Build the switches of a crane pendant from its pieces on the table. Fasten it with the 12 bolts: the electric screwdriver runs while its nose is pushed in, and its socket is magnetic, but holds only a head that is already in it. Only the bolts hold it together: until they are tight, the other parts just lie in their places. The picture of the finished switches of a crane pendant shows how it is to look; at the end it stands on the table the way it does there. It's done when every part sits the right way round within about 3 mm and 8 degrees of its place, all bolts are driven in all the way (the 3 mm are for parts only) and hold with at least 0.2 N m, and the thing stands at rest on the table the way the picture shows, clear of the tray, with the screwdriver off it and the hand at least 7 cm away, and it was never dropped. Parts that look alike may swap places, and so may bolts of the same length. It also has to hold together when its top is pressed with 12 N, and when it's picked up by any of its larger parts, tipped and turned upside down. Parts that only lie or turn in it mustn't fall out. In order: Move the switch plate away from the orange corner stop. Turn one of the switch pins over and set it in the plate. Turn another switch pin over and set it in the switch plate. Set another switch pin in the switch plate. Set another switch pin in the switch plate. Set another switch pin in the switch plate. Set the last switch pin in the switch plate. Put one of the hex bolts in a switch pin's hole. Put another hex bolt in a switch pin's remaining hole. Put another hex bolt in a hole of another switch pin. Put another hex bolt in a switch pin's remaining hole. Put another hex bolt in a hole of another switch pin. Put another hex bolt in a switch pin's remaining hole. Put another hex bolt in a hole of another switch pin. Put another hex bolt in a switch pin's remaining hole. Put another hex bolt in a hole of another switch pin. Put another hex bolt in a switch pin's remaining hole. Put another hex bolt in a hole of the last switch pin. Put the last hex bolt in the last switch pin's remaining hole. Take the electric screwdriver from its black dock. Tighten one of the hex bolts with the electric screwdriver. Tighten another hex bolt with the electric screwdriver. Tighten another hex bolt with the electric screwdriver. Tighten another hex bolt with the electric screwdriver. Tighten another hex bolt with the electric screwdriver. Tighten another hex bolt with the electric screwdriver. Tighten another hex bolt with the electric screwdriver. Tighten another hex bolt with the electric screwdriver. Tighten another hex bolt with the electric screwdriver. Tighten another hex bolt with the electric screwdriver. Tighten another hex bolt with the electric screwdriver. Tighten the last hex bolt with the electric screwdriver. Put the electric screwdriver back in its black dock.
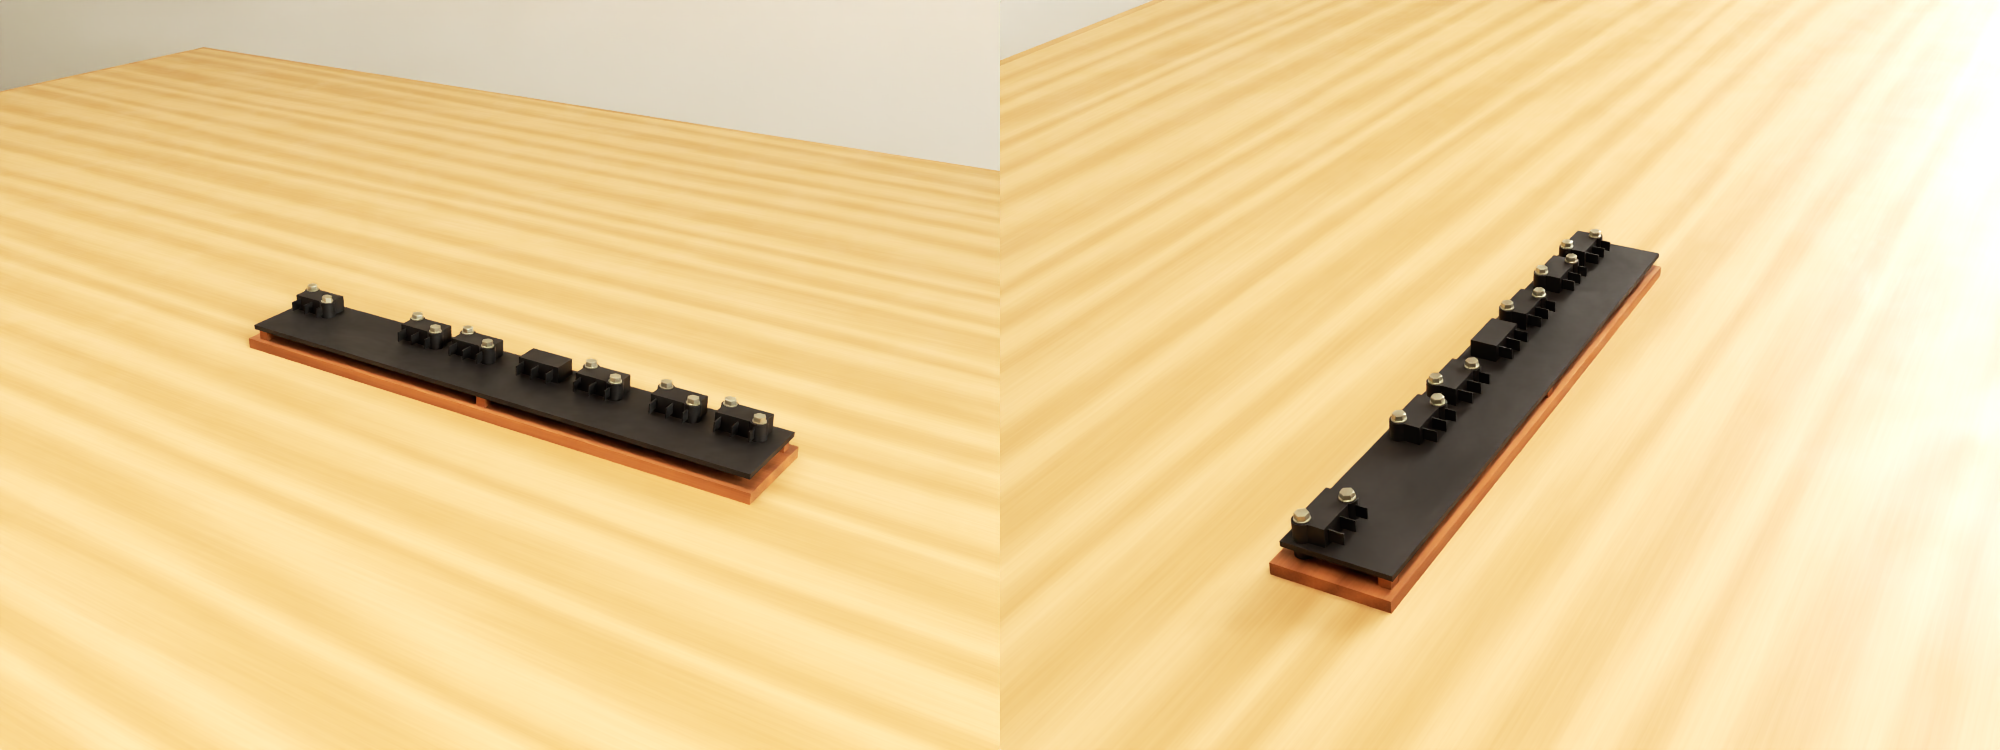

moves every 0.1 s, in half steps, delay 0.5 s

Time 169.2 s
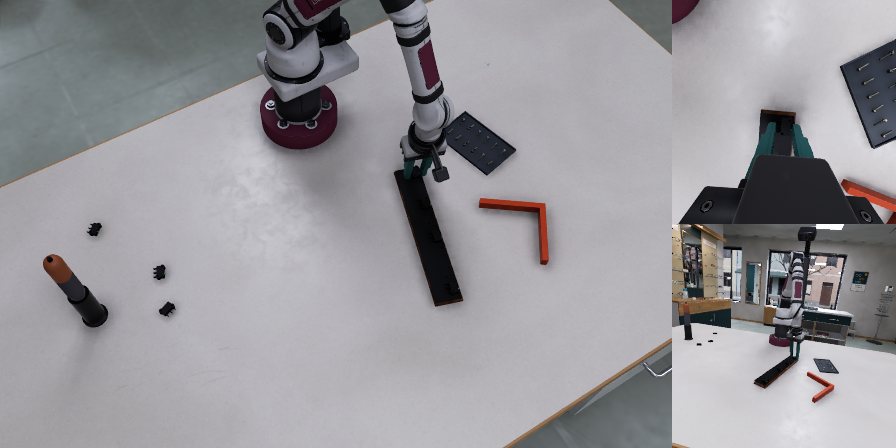C559 R540791452498599514599500517023

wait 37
R500502500500500500509
hold
hold
hold
hold
R498492500
R498484498
R495474485498504500500
R489464470496510499500
R477462450491516498500
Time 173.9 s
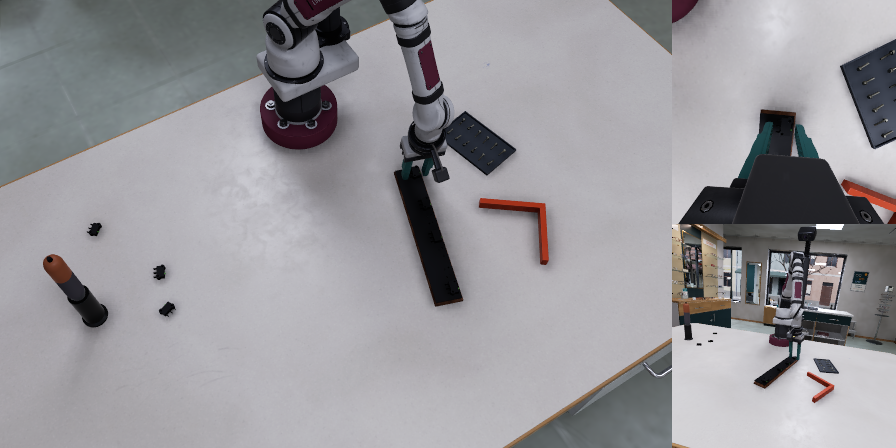C559 R540791452498599514599500517032

R467466434487522497500
R452476420485526495500
R440482413483528496500
R432488413482530500500
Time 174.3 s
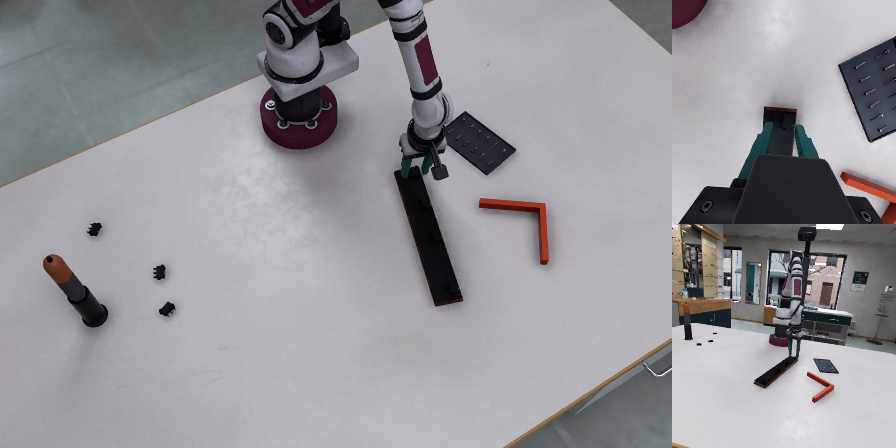C559 R539785449499599513599500514032

R426490416484532501500
R417492422486532503500
R408494428489532505500
R402496436489532506500
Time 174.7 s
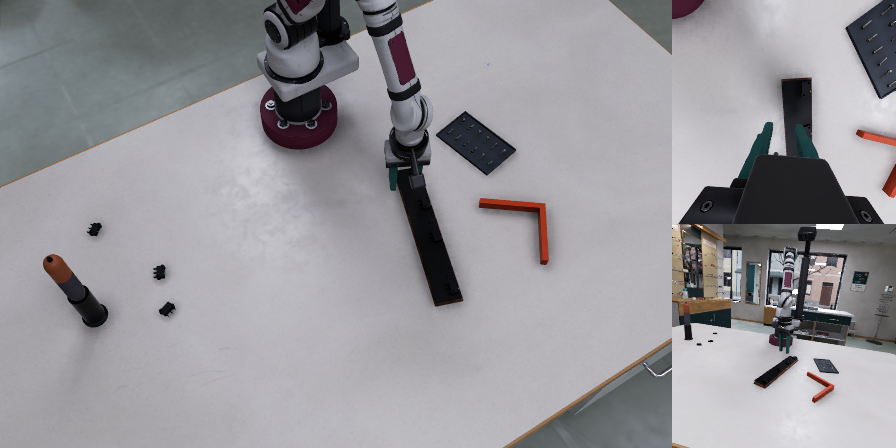C559 R529779432504600503600496496032

R399496442490530508500
R399494449490530508500
R396492455492530508500
R394492464492530508500
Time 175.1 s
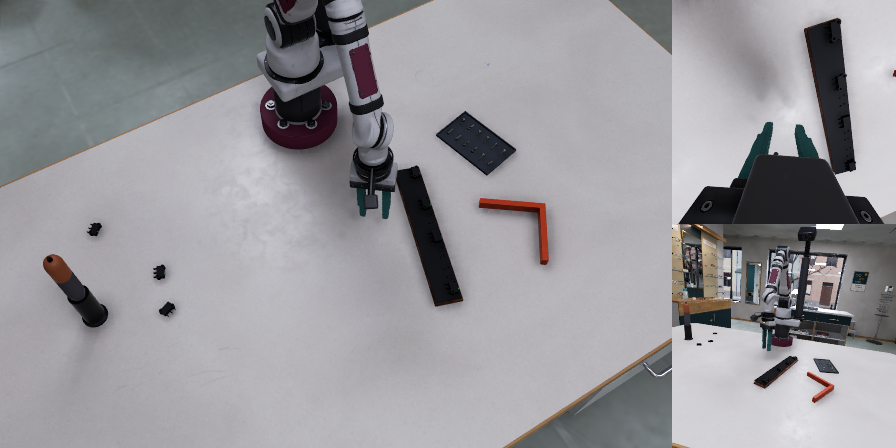C559 R512777416503600493596495473032

R392494473494532510500
R391496481494532510500
R393498487494530510500
R392498495494530510500
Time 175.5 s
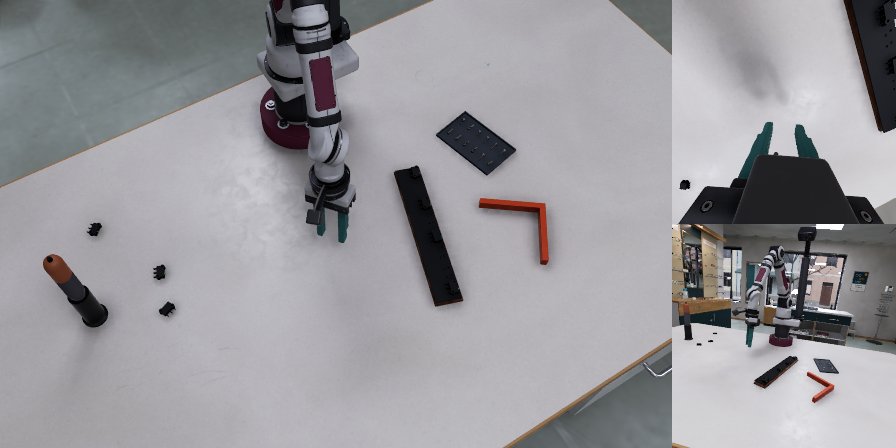C559 R490776404498599487588496453032

R390496502496530509500
R387498508496530509500
R389500516496528509500
R402500520498526509500
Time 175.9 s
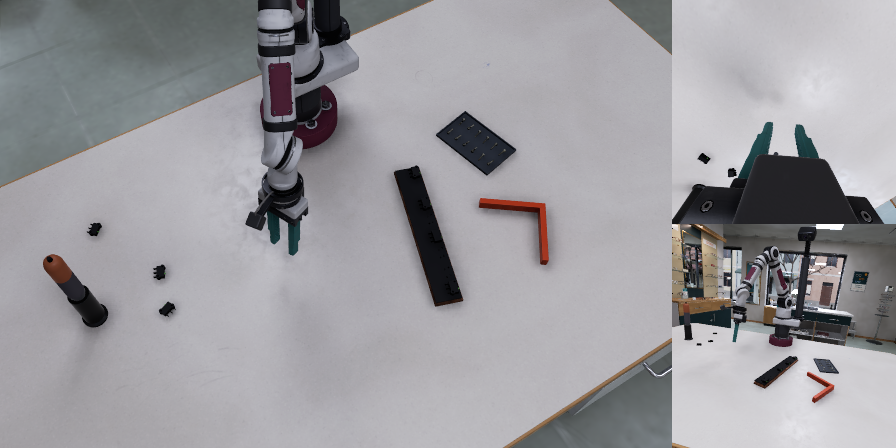C559 R467775400490598484576497435032

R416498520499524506500
R436500518499518506500
R454504514499512506500
R469506509501508504500
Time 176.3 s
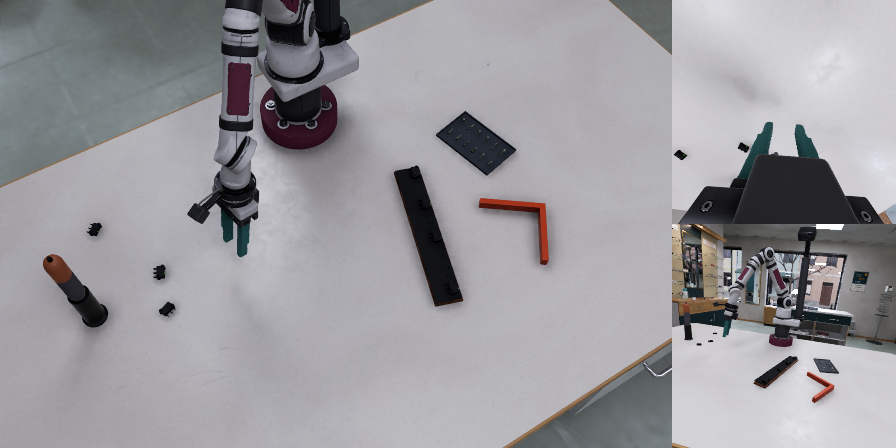C559 R444775401483597484560498420032

R482504504
R492502502500502502500
R498502500
hold
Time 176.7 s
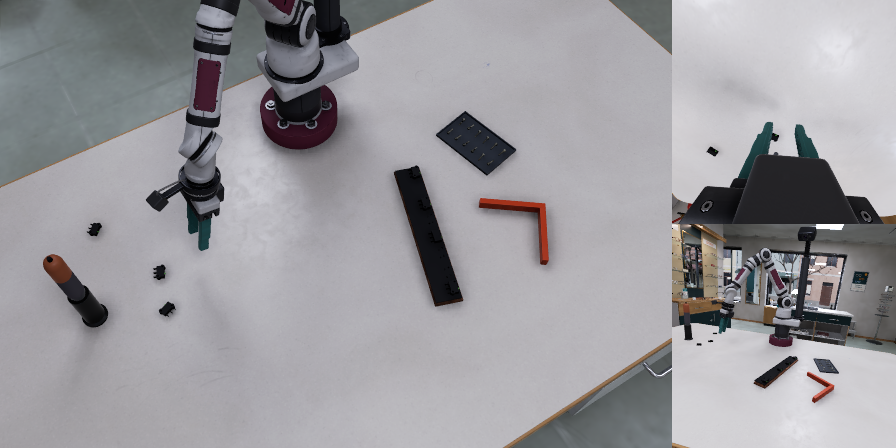C559 R429775405478596486549499413032

hold
hold
hold
hold
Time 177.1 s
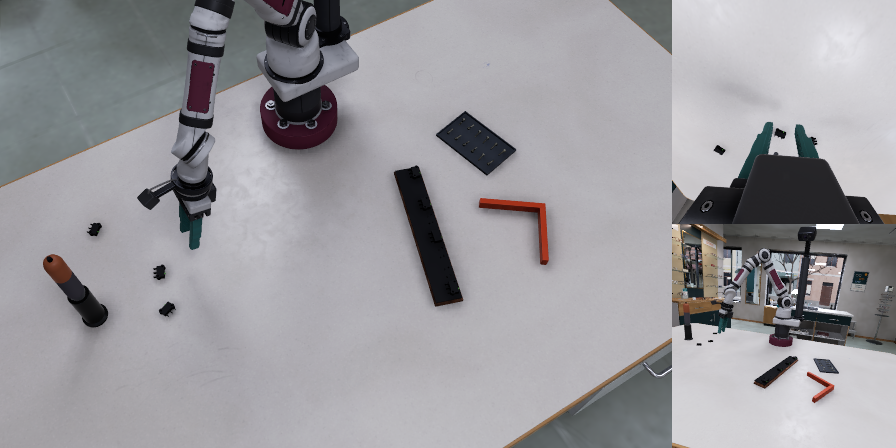C559 R427776405477596487547499412032

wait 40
R498498500500504500500
R496496499500512498500
R493496495497520497500
R490496494497528497500
R488498492497538497500
R486502491497544495500
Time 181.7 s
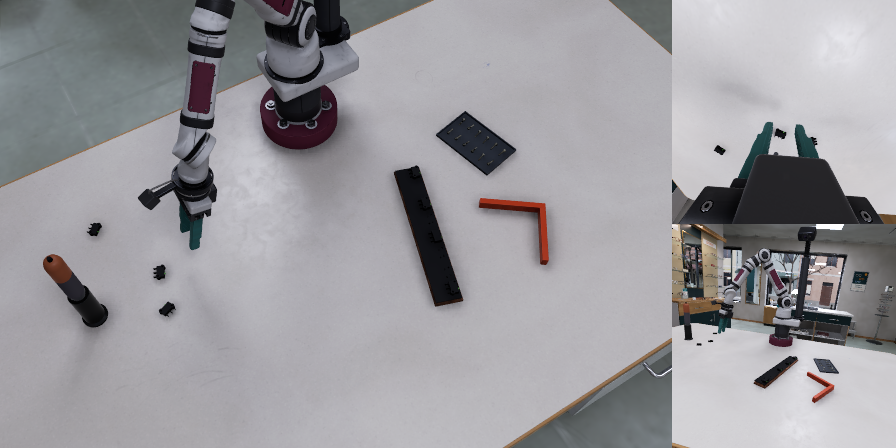C559 R427776405476596487547499412032

R484506491496548493500
R482510492496552493500
R482512492496554493500
R482516492496552493500
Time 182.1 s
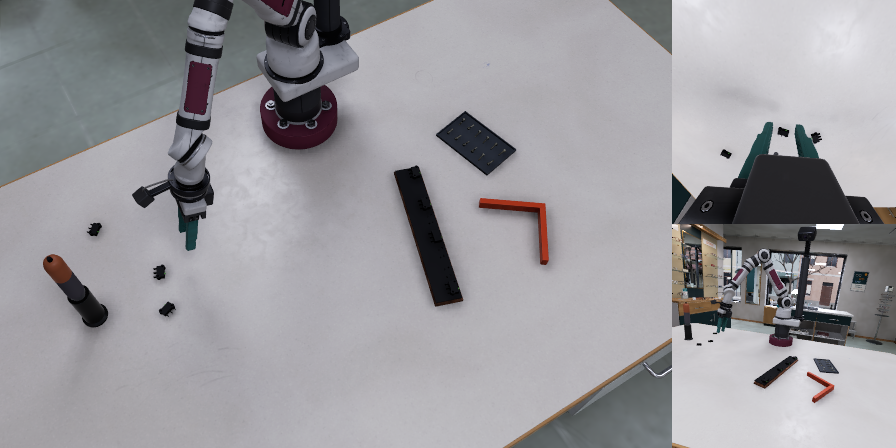C559 R425775405477597490531497405032

R482518492497552495500
R484520491497552495500
R484522491496552493500
R484524491494552493500
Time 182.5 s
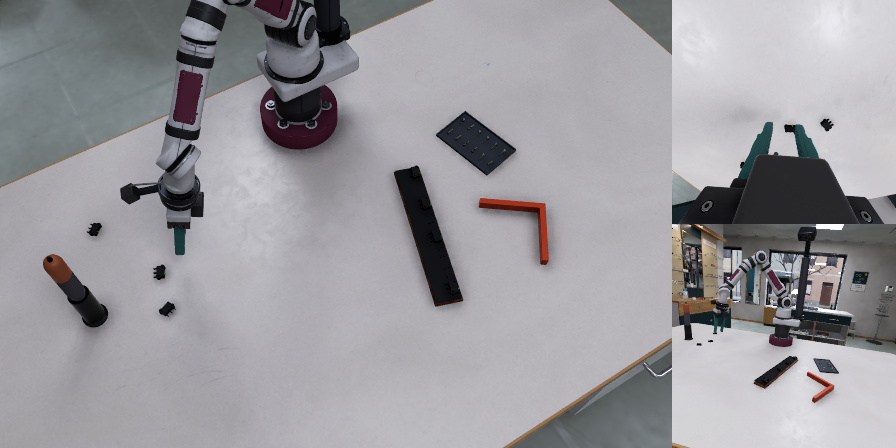C559 R420777403479598496490494401032

R482524492495554495500
R482522492497554495500
R483520489496552493500
R484518491496552493500
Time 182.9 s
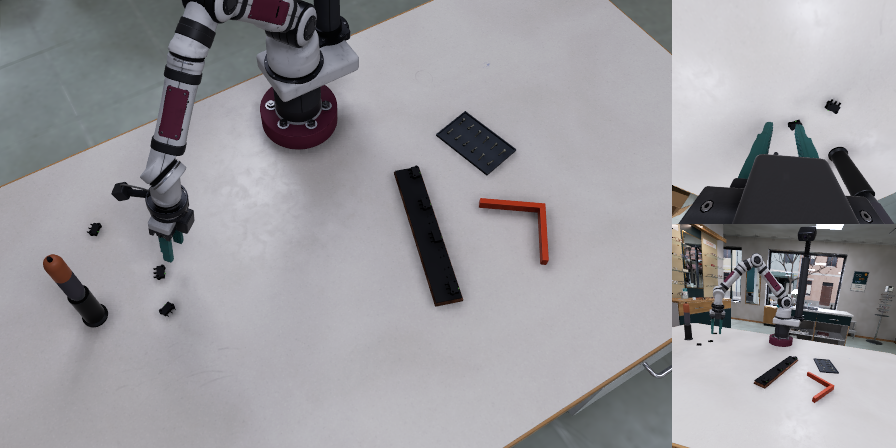C559 R417780402483599501457494410032

R484516491494552493500
R486514491495550495500
R486512491497546495500
R488510492497538495500
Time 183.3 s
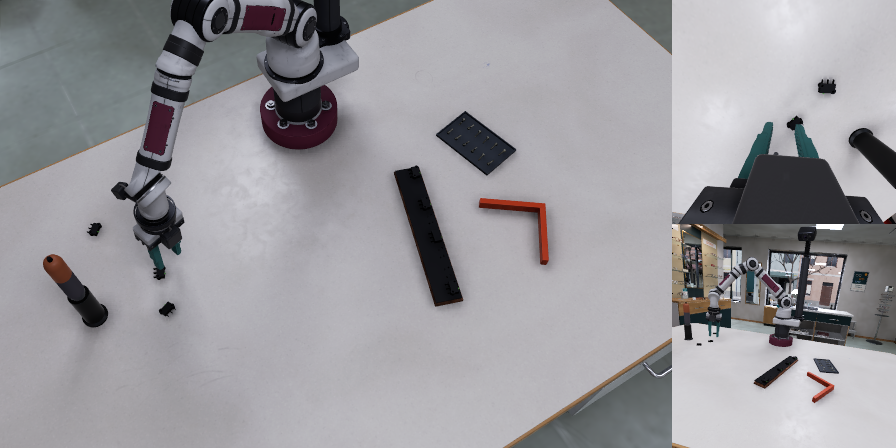C559 R412785401489599504425495434032

R492508493497528497500
R495508497498520498500
R498508498498514498500
R498508498
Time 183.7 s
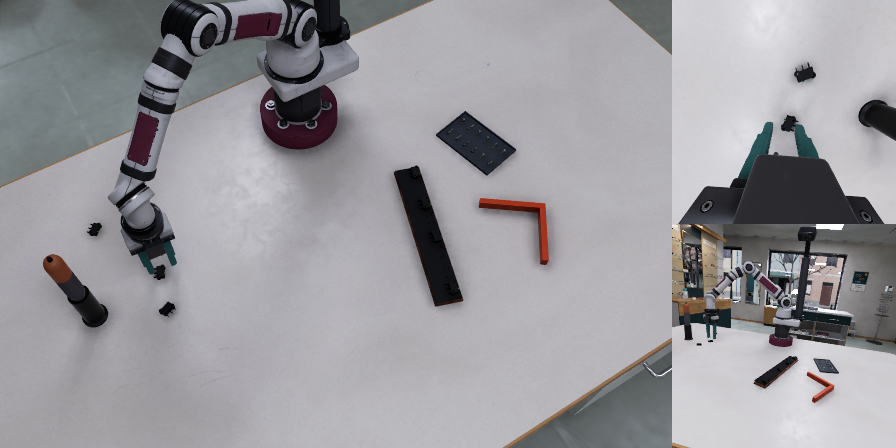C559 R409789400496600504406498466032

R498504500500502500500
hold
hold
hold
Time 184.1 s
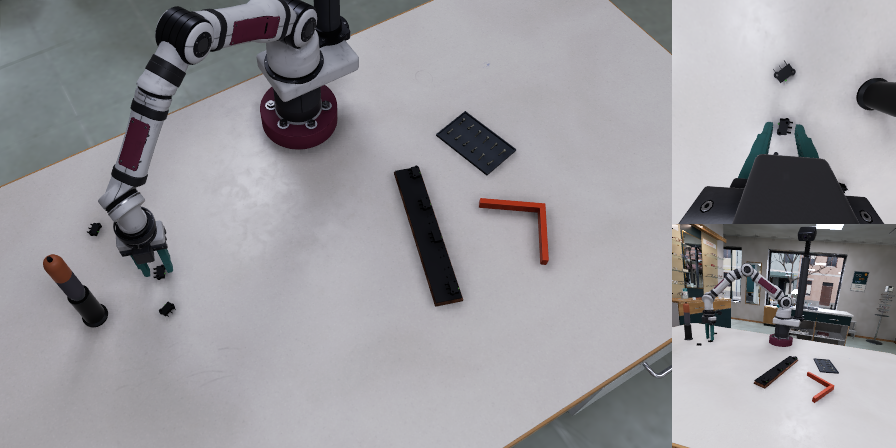C559 R408791399500600503401500487032

hold
hold
hold
hold
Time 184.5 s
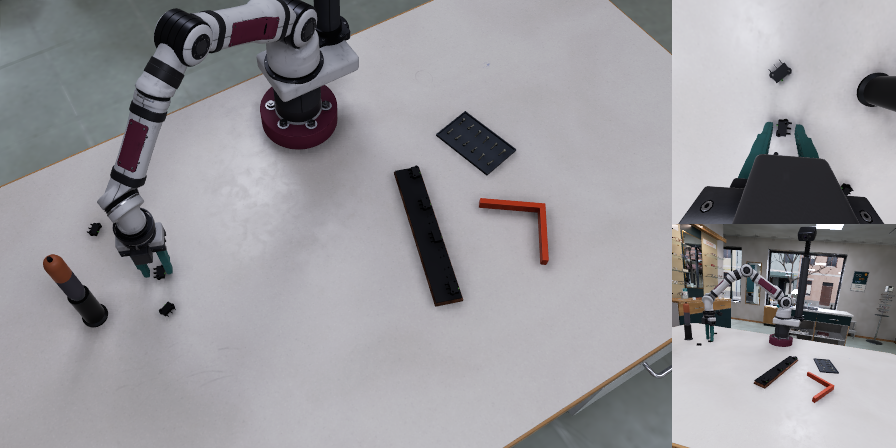C559 R408792399500600503401500488032

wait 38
R500506500
R502512500
R500512500500502500500
R500510500
hold
R500504500
R500502500500500500497
R500502500500500500508
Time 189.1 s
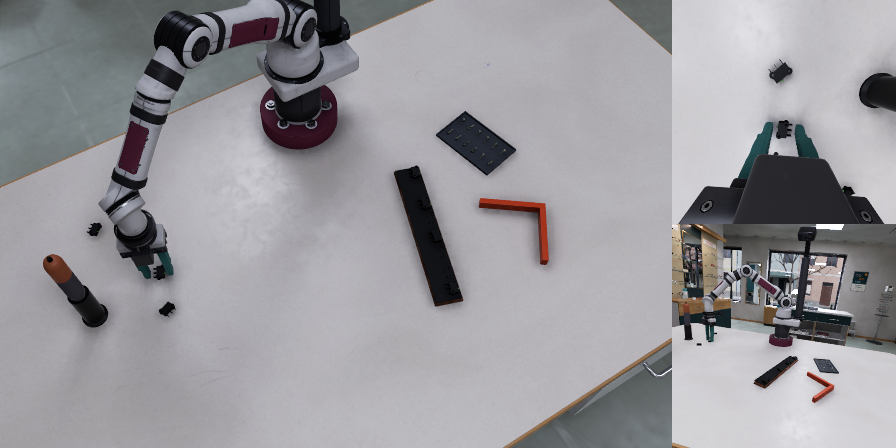C559 R408793399500600503401500488032

hold
R500500500500500500497
hold
hold
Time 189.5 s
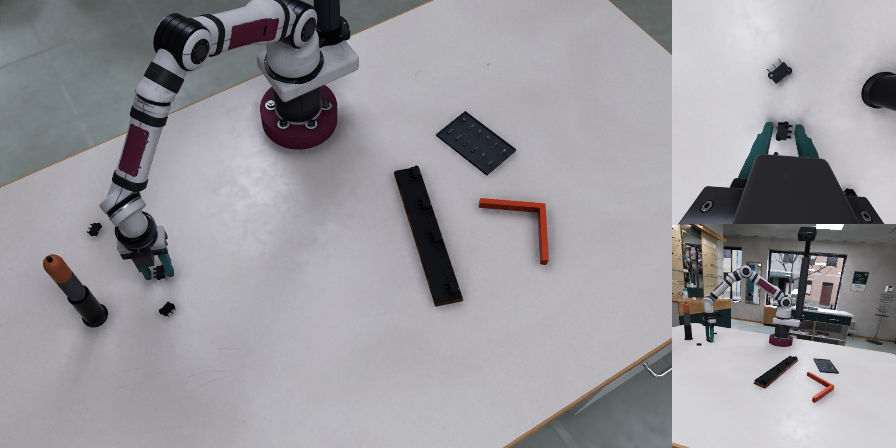C559 R408794399500600503401500489032

hold
R500500500500500500497
hold
R500500500500500500497
hold
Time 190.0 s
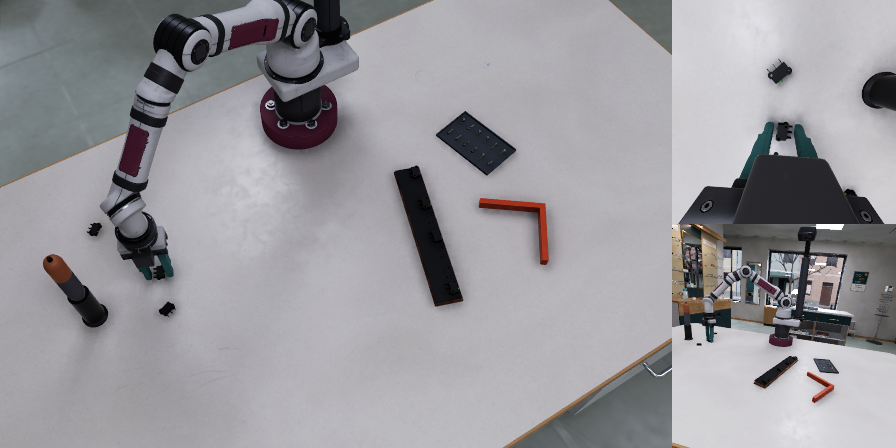C559 R408795399500600503401500489026

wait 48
R500498500
R502490502
R508482500
R522472497
R538464494
R560466493500498500500
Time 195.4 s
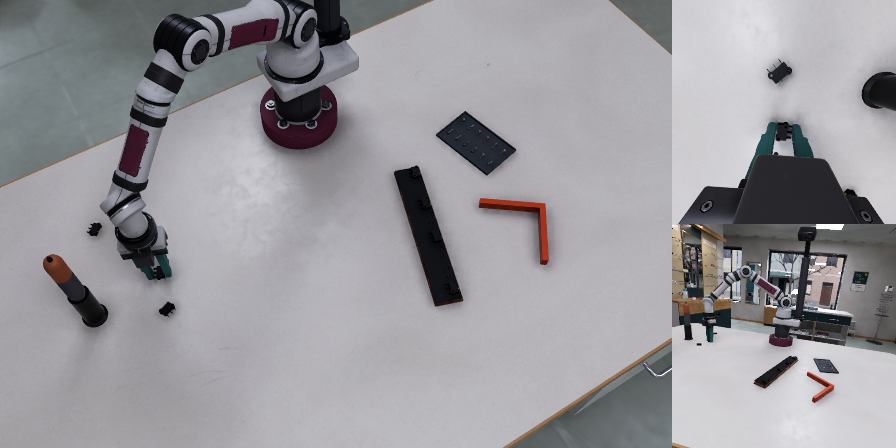C559 R408794399500600503401500489023

R578474493
R593480494
R599486493
R604490489502498498500
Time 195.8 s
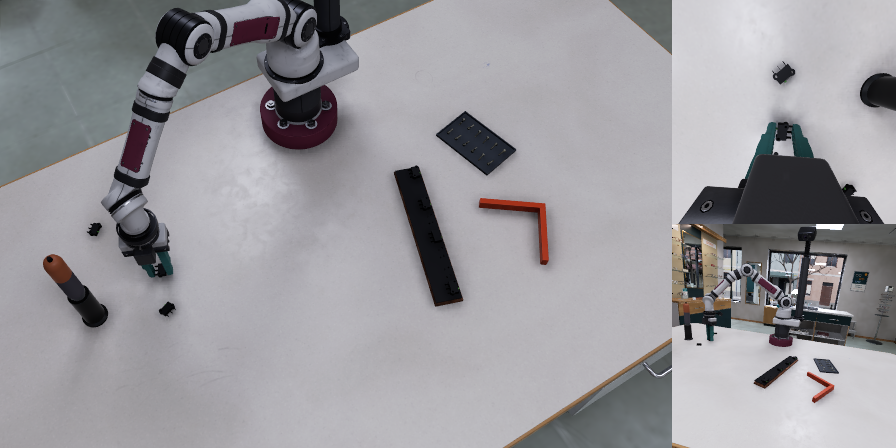C559 R411790399500600503401500489023

R606494489
R605494493
R606494497
R606494499
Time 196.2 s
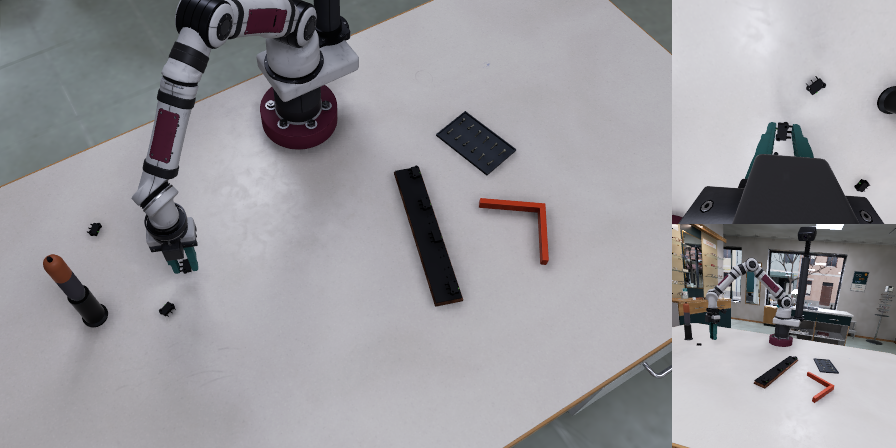C559 R428784398499600503401499488023

R608496499499498496500
R607498501
R605500503
R606502505
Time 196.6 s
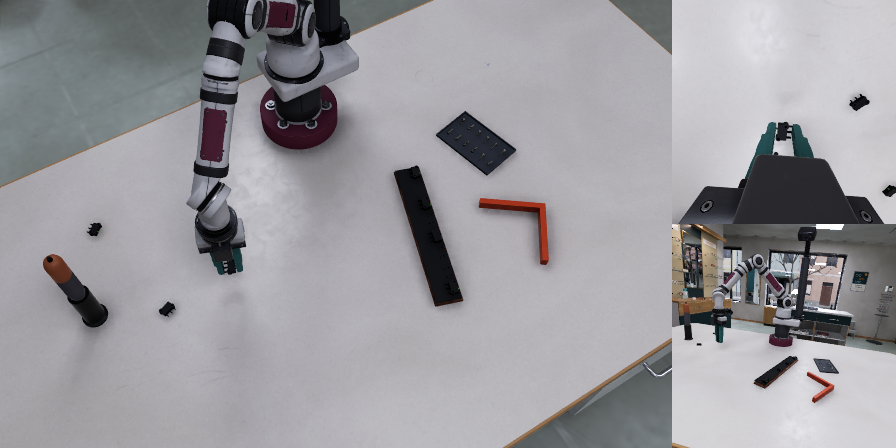C559 R450783396499600503401499487023

R606502505500498498500
R606502507
R606500509
R607500511
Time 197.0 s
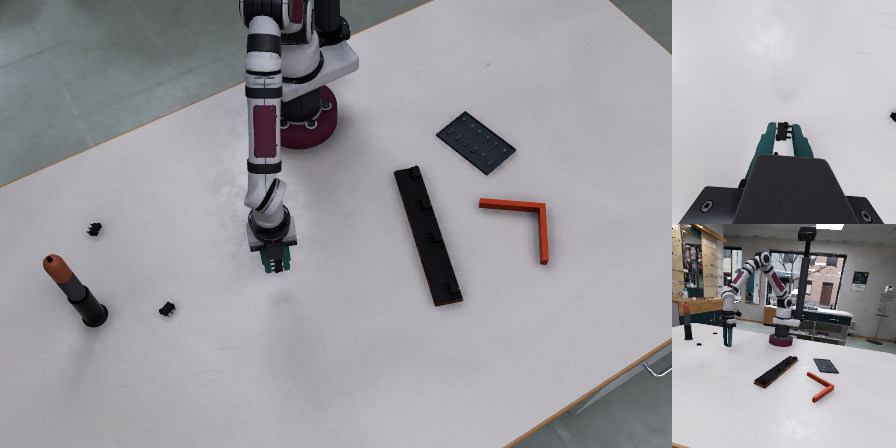C559 R472782396499600503401499486023

R607500513501498496500
R605502514
R605504514
R606504516500498498500
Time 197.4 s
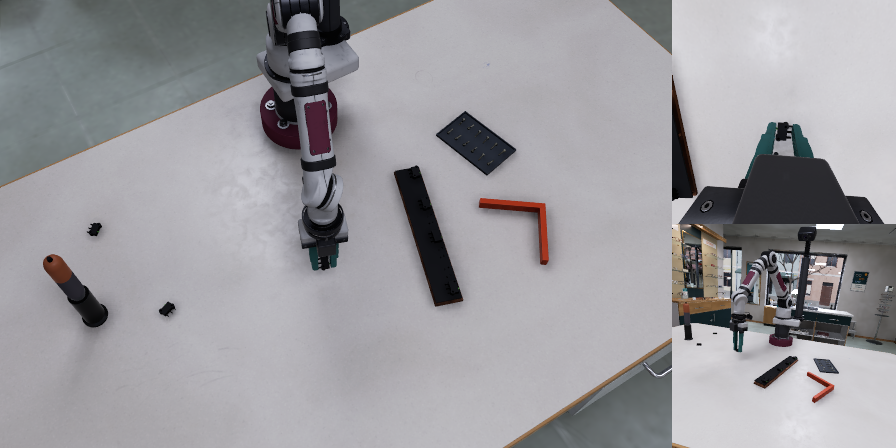C559 R497782398498600503401499485023

R602506517
R592508519
R580512517
R565514514
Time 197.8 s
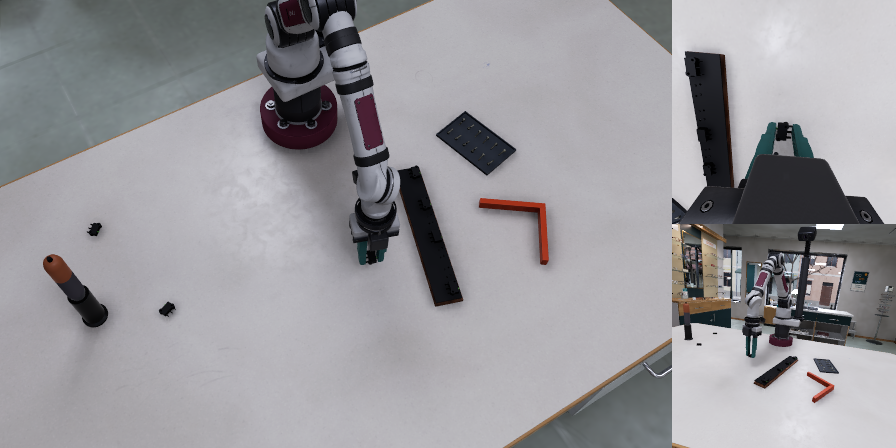C559 R516782401499600503401499485023

R548518512
R532520507
R517520504
R509514502
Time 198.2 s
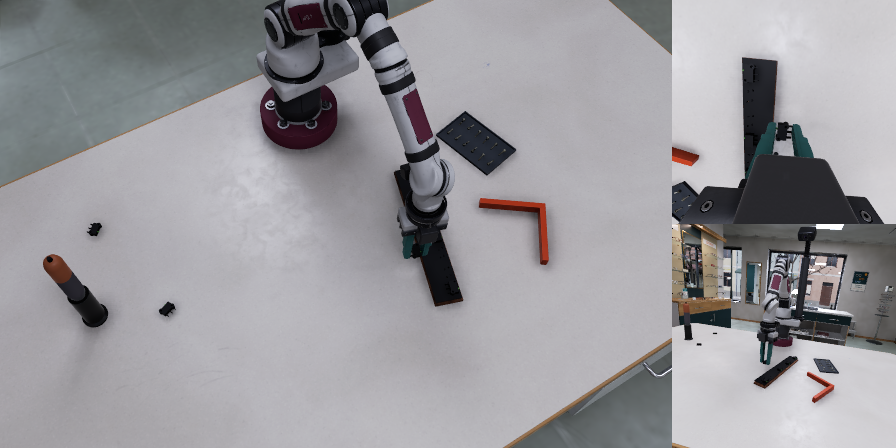C559 R536784404498600503401499484023

R502510502
R500504500500498498500
hold
hold
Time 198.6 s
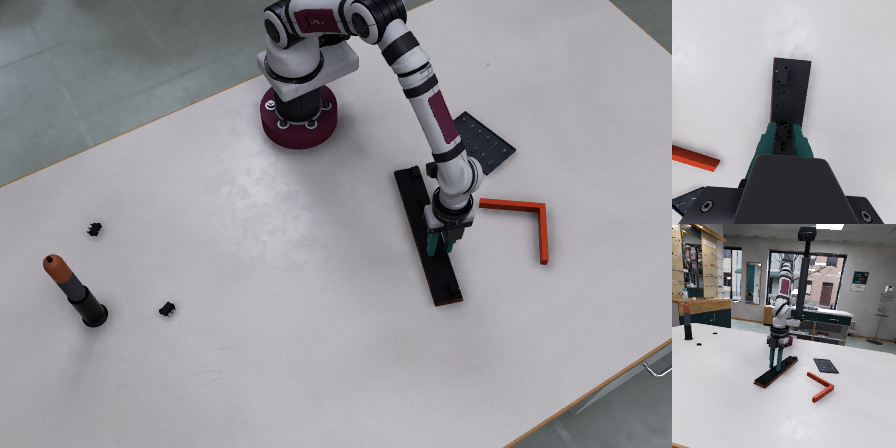C559 R545787407499600503401499484023

hold
hold
hold
hold
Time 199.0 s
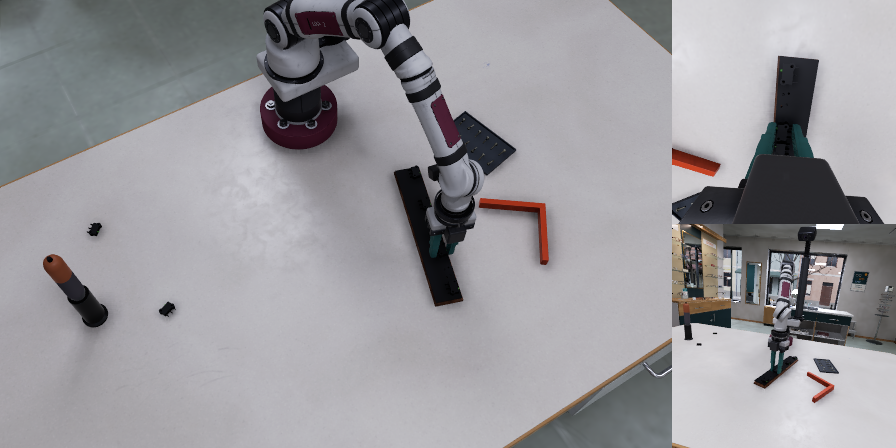C559 R545789407499600503401500483023

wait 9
R502502500
hold
R500504500
R498504498
R500504498
R500504500
R500504500
R500504500
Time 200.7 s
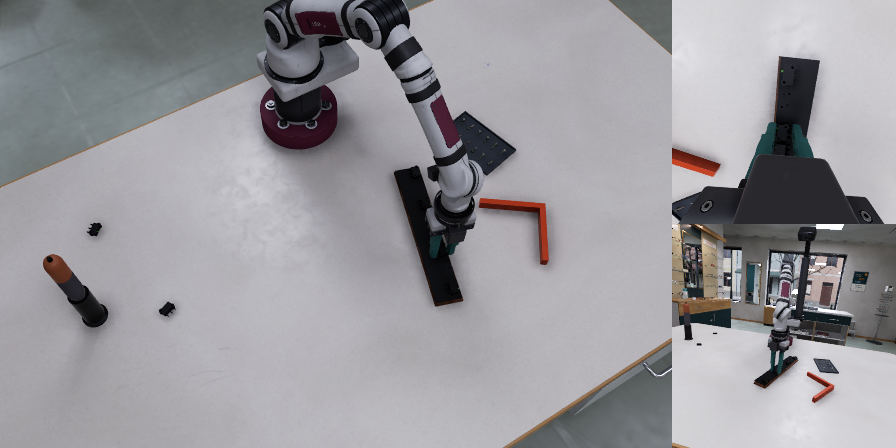C559 R546789407500600503401500483023

hold
R500502500
hold
hold
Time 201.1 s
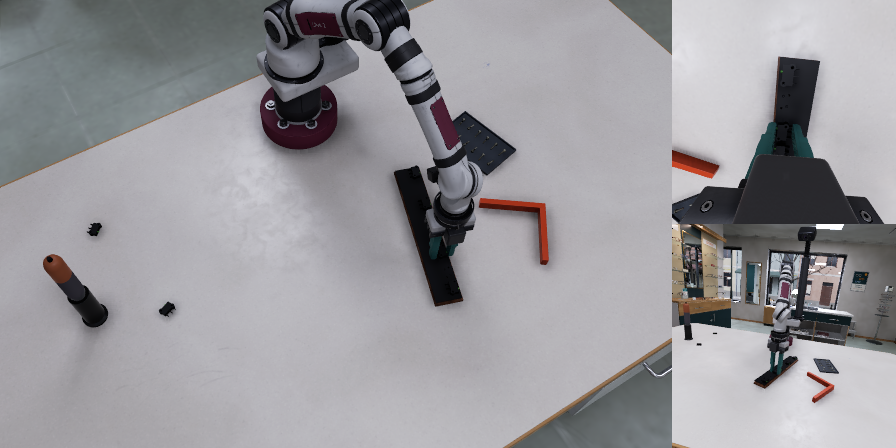C559 R545790407500600503401500483023

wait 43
R500502500500500500509
hold
hold
hold
R500496500
R498488500
R491478498500496500500
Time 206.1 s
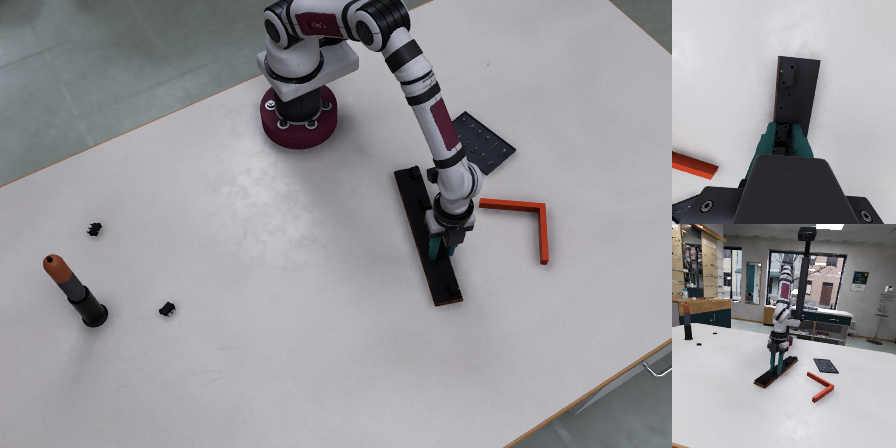C559 R545791407500600503401500483023

R476468495502488502500
R456464493503478505500
R432468488504466507500
R413474484504456509500
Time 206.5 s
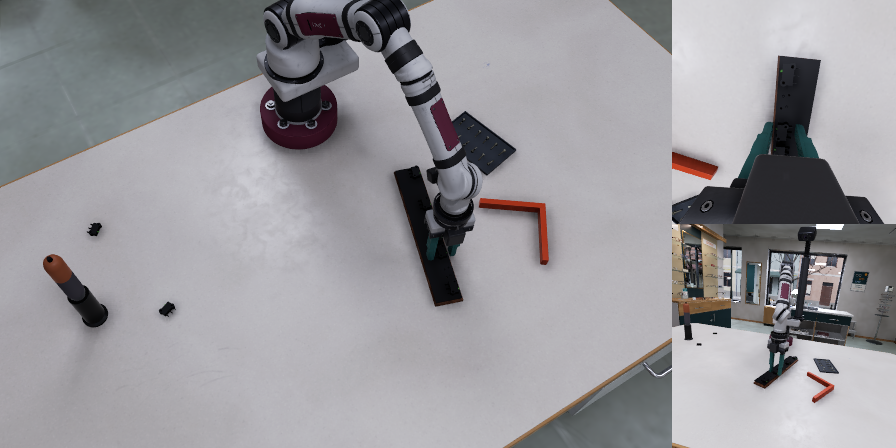C559 R545790407500600503401500483032

R397480480506450511500
R391486479507446513500
R387492478505444513500
R385496478505444511500
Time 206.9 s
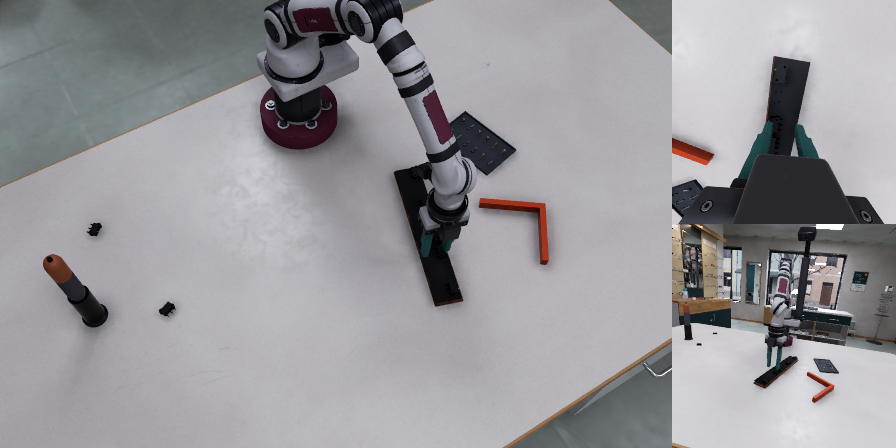C559 R538784405497600504404499471032

R387498480505444513500
R389496477505444513500
R389496477505444513500
R389498477505444513500
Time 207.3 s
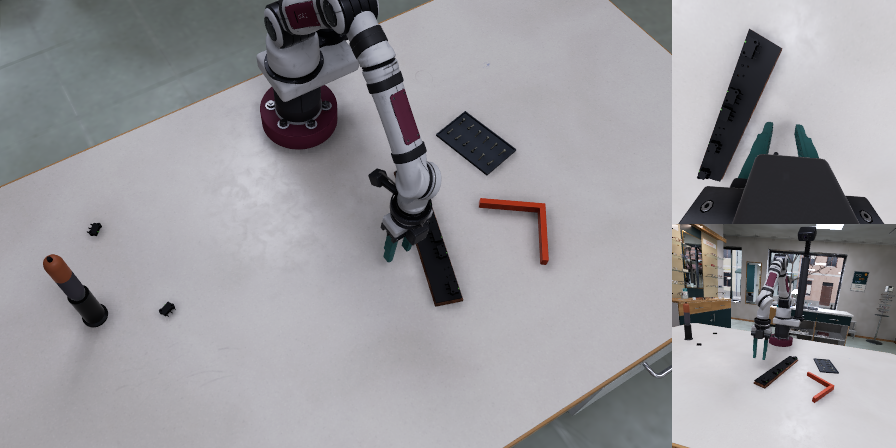C559 R517780400490599505421495438032

R389500477505444513500
R389500477505444513500
R389500477505444513500
R389500479505444513500
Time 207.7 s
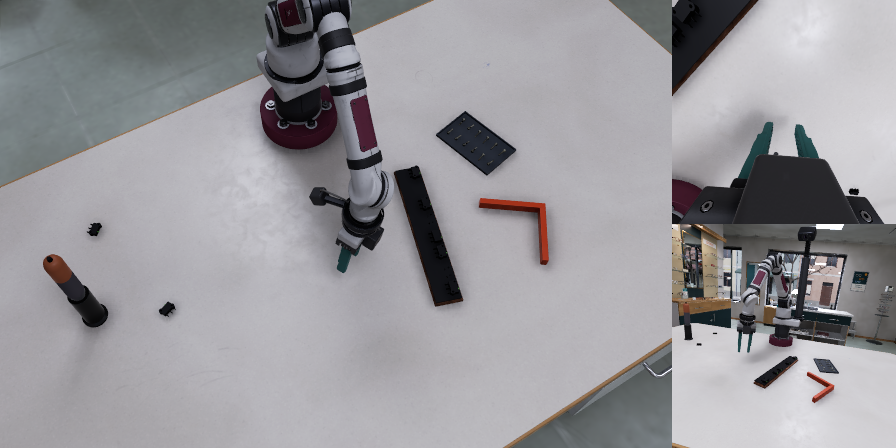C559 R494779394482598503453494412032

R389504479505444513500
R389506479503444514500
R387508480503444514500
R387510480505444513500
